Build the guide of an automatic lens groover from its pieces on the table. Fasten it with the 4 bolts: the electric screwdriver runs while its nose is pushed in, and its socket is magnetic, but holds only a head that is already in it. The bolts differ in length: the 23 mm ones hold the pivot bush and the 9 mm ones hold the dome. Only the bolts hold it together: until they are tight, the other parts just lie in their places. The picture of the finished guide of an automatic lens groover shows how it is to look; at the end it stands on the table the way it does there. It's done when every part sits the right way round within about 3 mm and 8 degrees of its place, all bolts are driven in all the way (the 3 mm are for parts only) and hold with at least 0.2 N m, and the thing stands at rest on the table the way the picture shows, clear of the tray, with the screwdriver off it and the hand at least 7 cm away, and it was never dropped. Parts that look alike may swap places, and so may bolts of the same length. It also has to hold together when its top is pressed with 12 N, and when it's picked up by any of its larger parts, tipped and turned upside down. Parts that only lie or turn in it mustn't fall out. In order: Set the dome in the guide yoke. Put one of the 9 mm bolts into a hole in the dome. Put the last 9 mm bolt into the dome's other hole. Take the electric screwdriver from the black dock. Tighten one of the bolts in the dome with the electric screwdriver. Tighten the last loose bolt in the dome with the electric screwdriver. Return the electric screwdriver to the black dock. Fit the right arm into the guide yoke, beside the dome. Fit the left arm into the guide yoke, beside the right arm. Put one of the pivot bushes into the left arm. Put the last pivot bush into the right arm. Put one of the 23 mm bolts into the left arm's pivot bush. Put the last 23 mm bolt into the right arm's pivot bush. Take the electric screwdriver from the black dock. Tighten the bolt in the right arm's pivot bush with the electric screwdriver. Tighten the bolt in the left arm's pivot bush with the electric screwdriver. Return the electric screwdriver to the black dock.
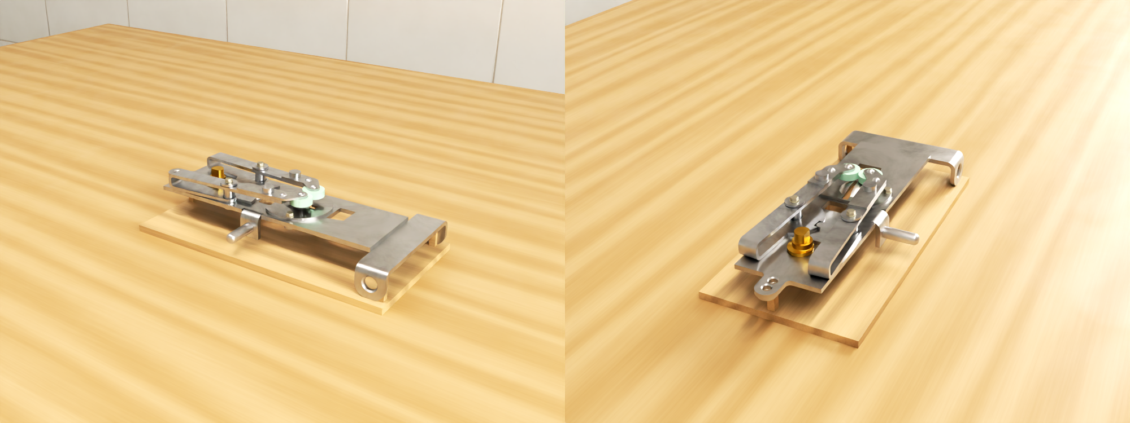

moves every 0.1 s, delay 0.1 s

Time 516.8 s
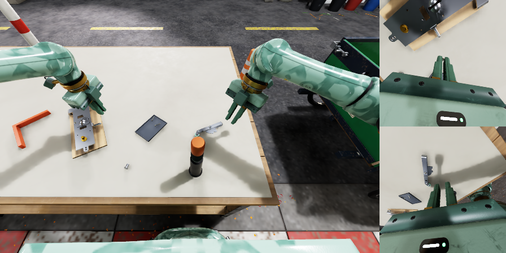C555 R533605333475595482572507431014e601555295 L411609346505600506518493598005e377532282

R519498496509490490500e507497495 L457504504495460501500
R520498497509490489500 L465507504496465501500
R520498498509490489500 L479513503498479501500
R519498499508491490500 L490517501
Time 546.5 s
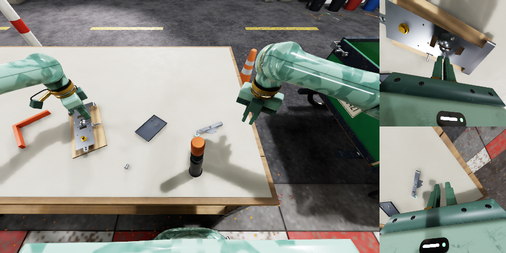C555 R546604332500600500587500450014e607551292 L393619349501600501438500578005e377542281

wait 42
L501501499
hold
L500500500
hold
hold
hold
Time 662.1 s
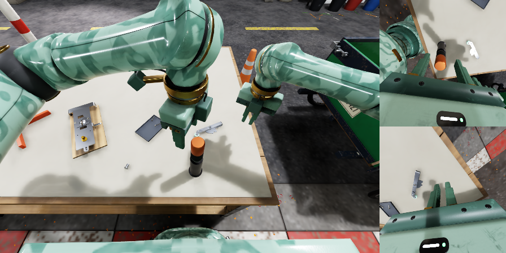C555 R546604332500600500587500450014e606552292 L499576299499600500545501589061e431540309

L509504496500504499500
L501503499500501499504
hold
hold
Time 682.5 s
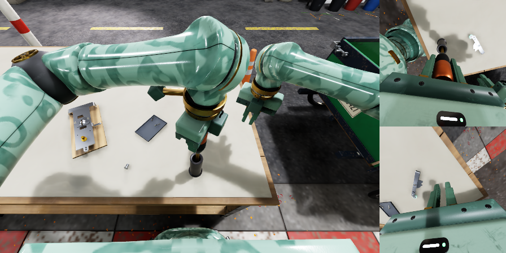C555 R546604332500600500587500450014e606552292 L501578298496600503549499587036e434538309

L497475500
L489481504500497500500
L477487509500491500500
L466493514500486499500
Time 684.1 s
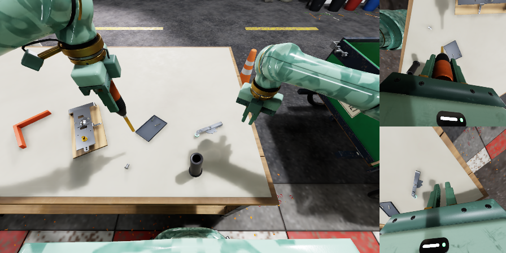C555 R546604332500600500587500450014e606552292 L443573324498600501473499596036e382537287

L456504518500483500500
L456504518500483500500
L457504519501483500500
L458502519501483500500
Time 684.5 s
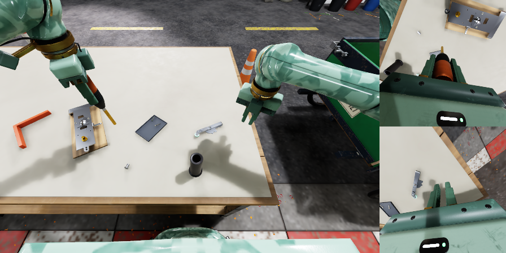C555 R546604332500600500587500450014e607552292 L427575331499600499452500588036e377538282

L458501518500483500500
L458501518500483500500
L458502519501483500500
L459503519501483500500
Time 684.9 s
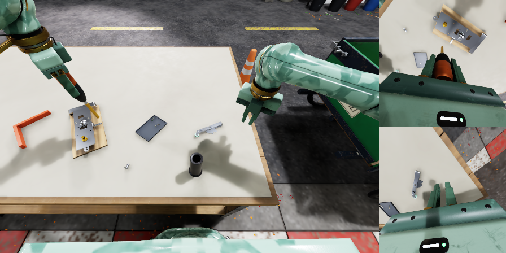C555 R546604332500600500587500450014e607552292 L406577340500600499429500570036e374539278

L462504517501484500500
L472509513501488500500
L485515507
L495514503
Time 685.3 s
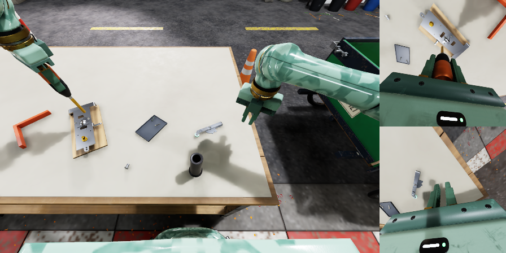C555 R546604332500600500587500450014e607552292 L391580347500600500416501554036e374542278

L500508500
hold
L501499499
hold
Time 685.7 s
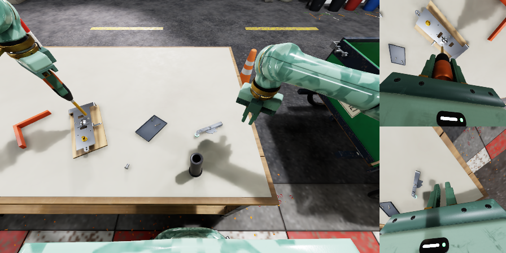C555 R546604332500600500587500450014e607552292 L391584347500600500416500554036e374543278

hold
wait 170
L501501500499500501500
L501507500497500502500
L501509500497500502500
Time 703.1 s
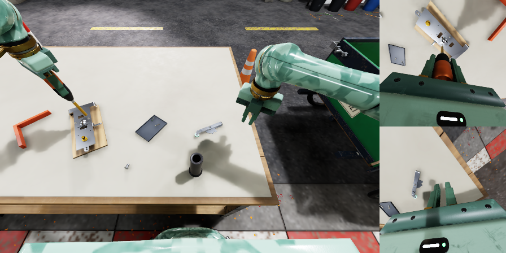C555 R546604332500600500587500450014e606552292 L391586347499600498416500554036e375543279

L501506500
hold
hold
hold
hold
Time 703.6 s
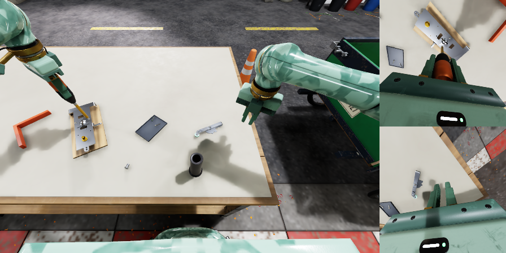C555 R546604332500600500587500450014e606552292 L391588347498600497416500554036e376544279

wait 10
L500499499
L500502500
L501504500
L501505499
L501506499
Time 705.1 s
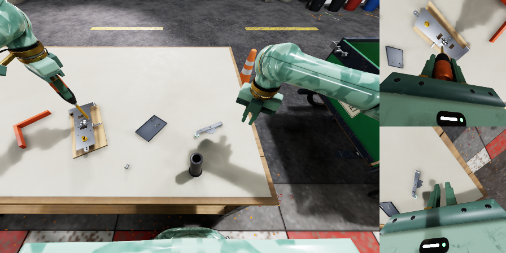C555 R546604332500600500587500450014e606552292 L391589348498600497416500554036e376545280

L500508499
hold
hold
hold
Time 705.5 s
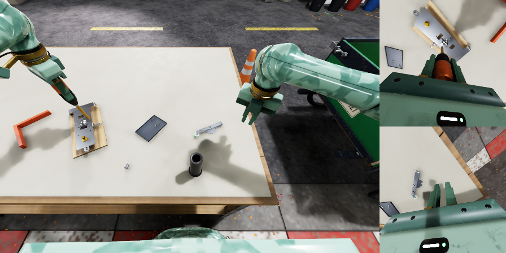C555 R546604332500600500587500450014e606552292 L391590348498600497416500554036e376545280

hold
L500504500
L500505500
hold
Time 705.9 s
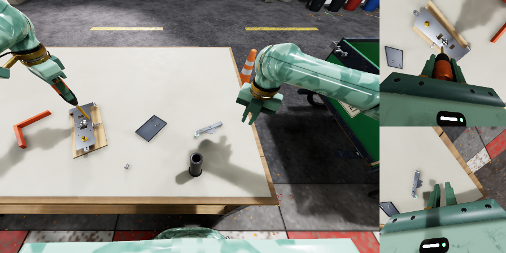C555 R546604332500600500587500450014e606552292 L391590348498600497416500554036e376546280

hold
L499505500
hold
hold
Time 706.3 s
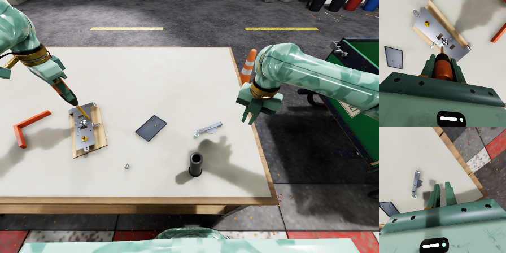C555 R546604332500600500587500450014e606552292 L391591348498600497416500554036e376546280

hold
L500505499
hold
hold
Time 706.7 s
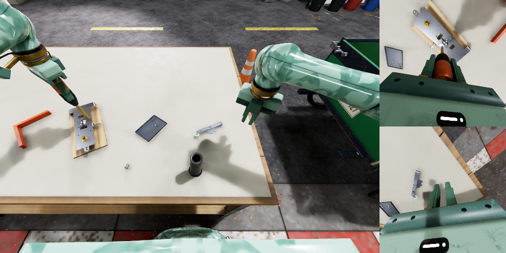C555 R546604332500600500587500450014e606552292 L391591348498600497416500554036e376546280

L499505500
hold
L500505500
hold
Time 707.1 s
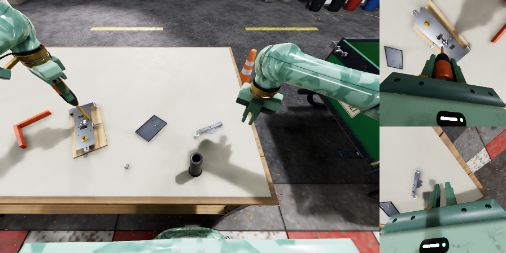C555 R546604332500600500587500450014e606552292 L391591348498600497416500554036e376546280

hold
hold
L499506499
hold
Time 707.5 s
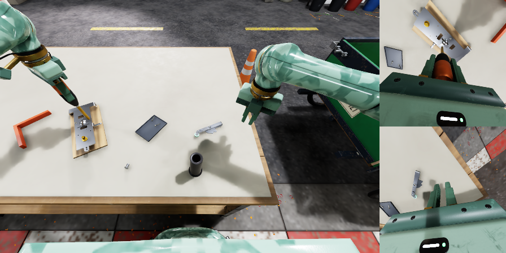C555 R546604332500600500587500450014e606552292 L391591348498600497416500554036e376546280

L500505500
hold
hold
hold
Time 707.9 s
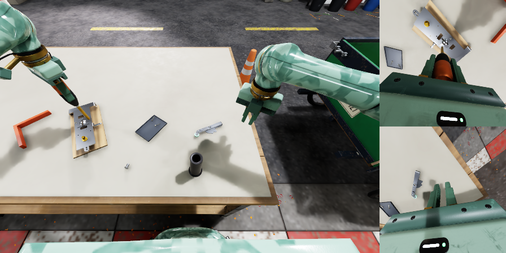C555 R546604332500600500587500450014e606552292 L391591348498600496416500554036e376546280

L499506499
hold
hold
hold
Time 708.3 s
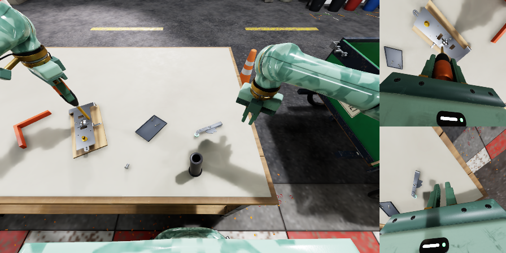C555 R546604332500600500587500450014e606552292 L391591348498600497416500554036e376546280

hold
L500505500
hold
hold
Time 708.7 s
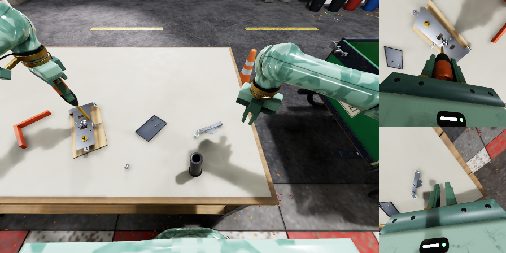C555 R546604332500600500587500450014e606552292 L391591348498600497416500554036e376546280

L499506499
hold
hold
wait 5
Le505522502
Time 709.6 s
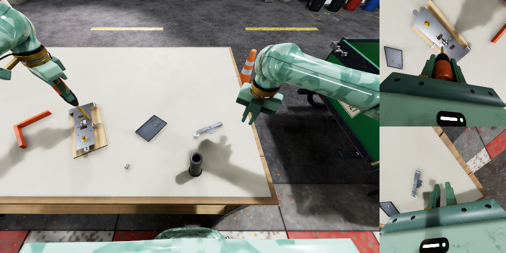C555 R546604332500600500587500450014e606552292 L391591348498600497416500554036e376546280

hold
hold
hold
hold
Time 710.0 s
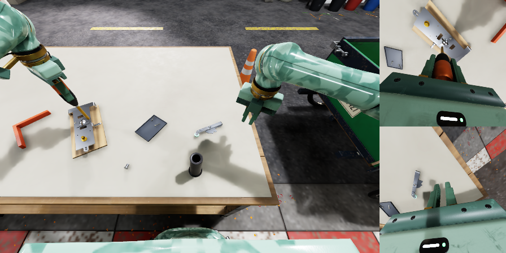C555 R546604332500600500587500450014e606552292 L391591347498600497416500554036e377551280

hold
hold
hold
hold
hold
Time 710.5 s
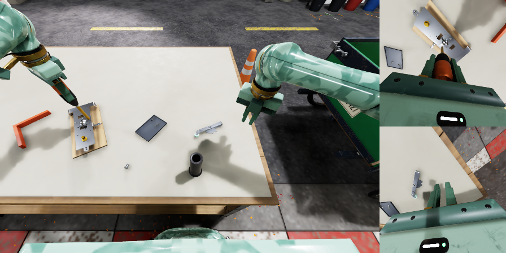C555 R546604332500600500587500450014e606552292 L391591347498600497416500554036e377550280

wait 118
L500505500
L500503500
L499501500
L499497499
L499493498
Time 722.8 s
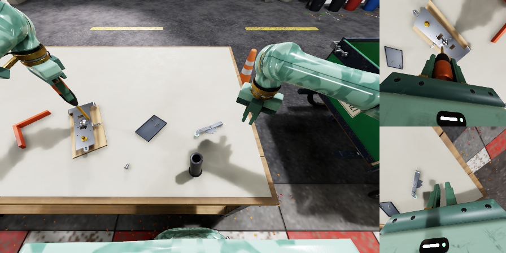C555 R546604332500600500587500450014e606552292 L391590347498600496416500554036e377550280

L498489497
L496484496
L490488493
L482495490
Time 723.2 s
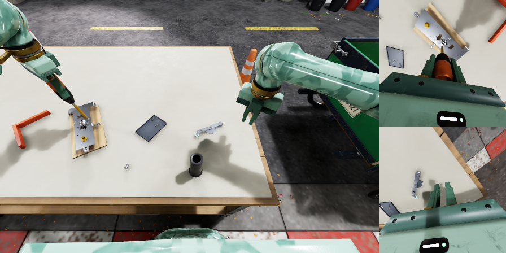C555 R546604332500600500587500450014e607552292 L390586346498600497416500554036e376548279

L477499489
L478500489
L486503493
L495506496
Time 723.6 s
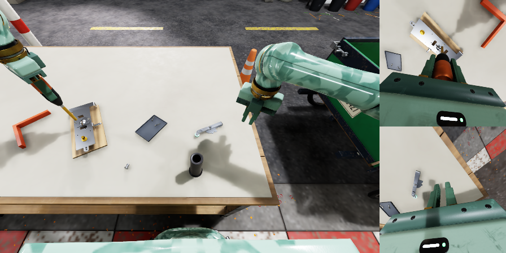C555 R546604332500600500587500450014e607552292 L382586342498600497416500555036e373547274

L500505498
hold
hold
hold
L500499500
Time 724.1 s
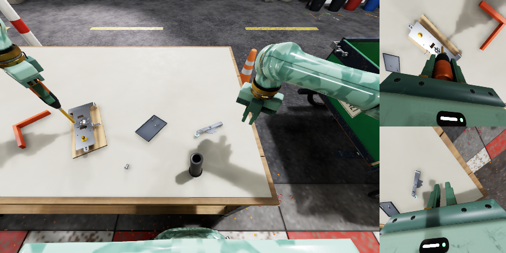C555 R546604332500600500587500450014e607552292 L381588341498600497416500554036e372548273

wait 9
L501501500
L501504500
L501505500
L500507500
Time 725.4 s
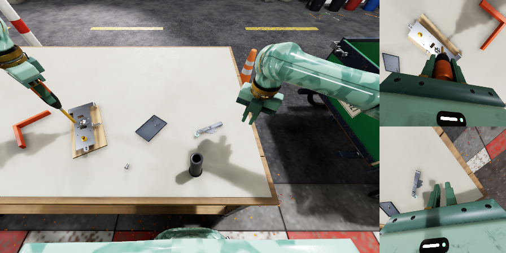C555 R546604332500600500587500450014e606552292 L381589342498600497416500554036e372549273

L500508500
hold
L500503499
hold
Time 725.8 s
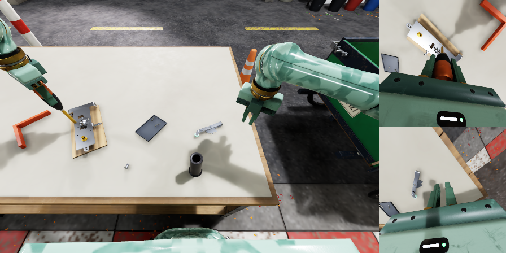C555 R546604332500600500587500450014e606552292 L381590342498600497416500554036e372550274

L500504500
L500505500
hold
hold
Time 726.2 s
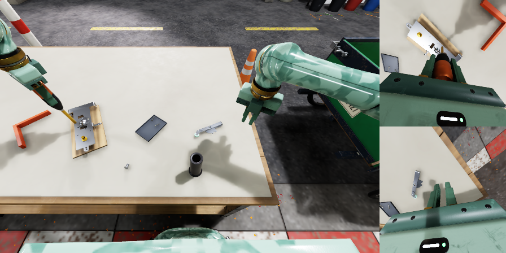C555 R546604332500600500587500450014e606552292 L381590342498600496416500554036e372550274

hold
L500505500
L500505500
hold
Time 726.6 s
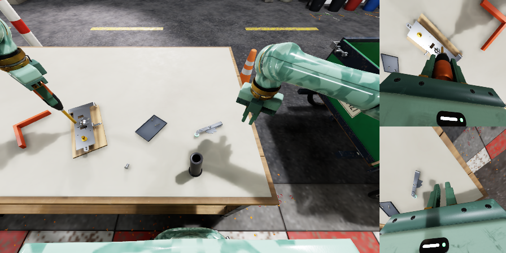C555 R546604332500600500587500450014e606552292 L381590342498600497416500554036e372550274

hold
hold
hold
L500505500
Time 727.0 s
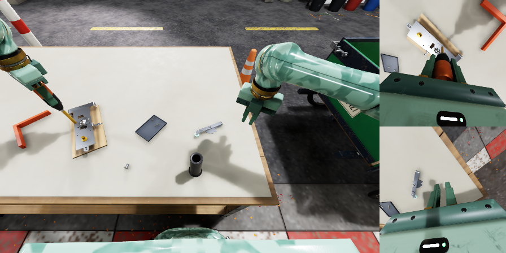C555 R546604332500600500587500450014e606552292 L381590342498600497416500554036e372550274

hold
hold
hold
L500505499
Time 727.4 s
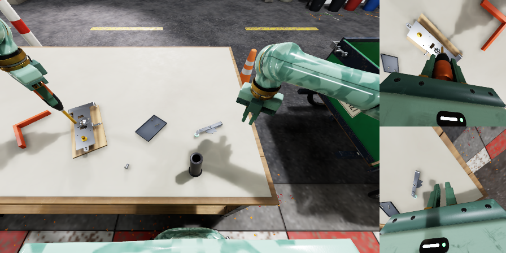C555 R546604332500600500587500450014e606552292 L381590342498600496416500554036e372550274

hold
L500505500
hold
L500505500
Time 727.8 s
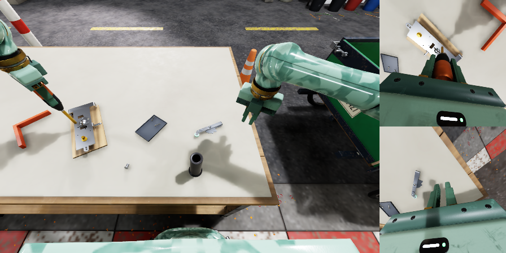C555 R546604332500600500587500450014e606552292 L381591342498600496416500554036e372550274

hold
hold
hold
hold
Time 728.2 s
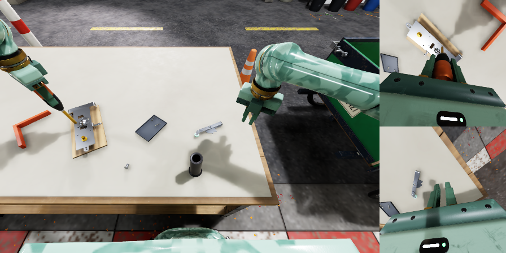C555 R546604332500600500587500450014e606552292 L381591342498600497416500554036e372550274

L500506500
hold
L500505500
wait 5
L500506499
hold
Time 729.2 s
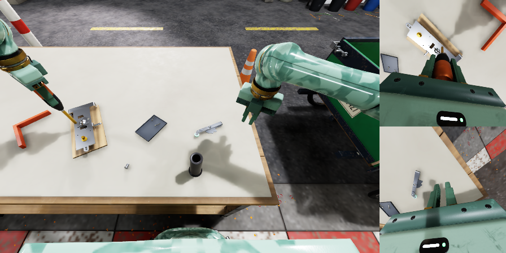C555 R546604332500600500587500450014e606552292 L381591342498600496416500554036e372550274

L500505500
hold
hold
hold
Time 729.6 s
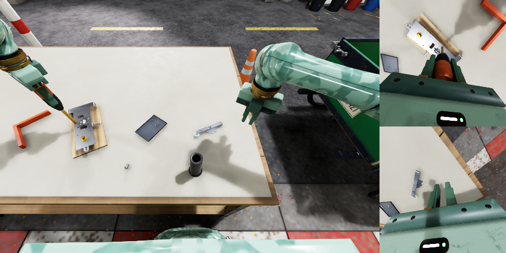C555 R546604332500600500587500450014e606552292 L381591342498600496416500554036e372550274

hold
hold
Le501508499
hold
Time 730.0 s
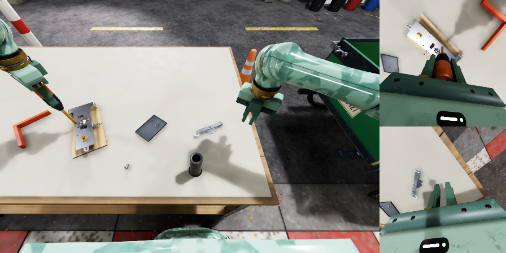C555 R546604332500600500587500450014e606552292 L381591342498600497416500554036e372551274

hold
hold
hold
hold
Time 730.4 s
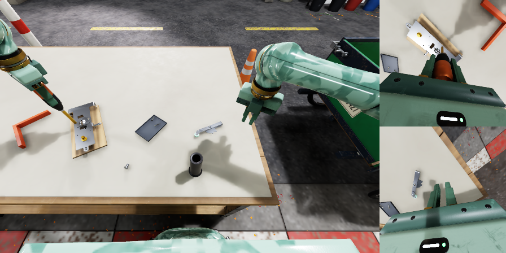C555 R546604332500600500587500450014e606552292 L381590342498600497416500554036e372551274

hold
hold
hold
hold
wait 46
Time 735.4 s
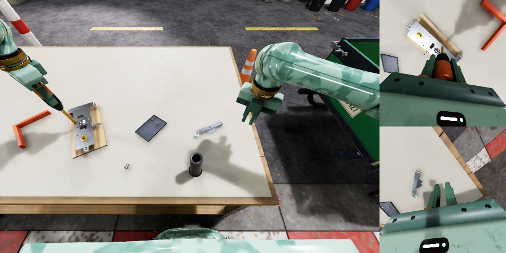C555 R546604332500600500587500450014e606552292 L381590342498600497416500554036e372551274

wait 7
L500504500
L500501500
L500496500
L500491500
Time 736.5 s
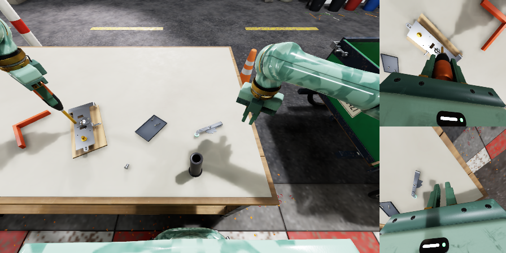C555 R546604332500600500587500450014e607552292 L381590342498600496416500554036e373550274

L502484500
L505475498
L514477494501503500500
L525485491500509500500
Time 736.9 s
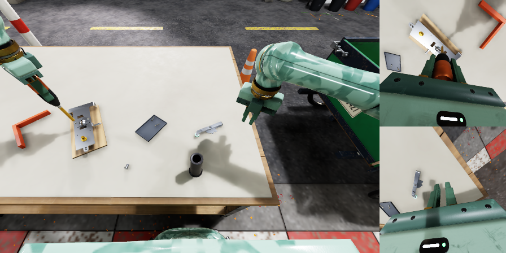C555 R546604332500600500587500450014e607551292 L382584342498600497416500555036e372548274

L535490487500514500500
L542493484500516499500
L545493483499516499500
L544493483499516500500
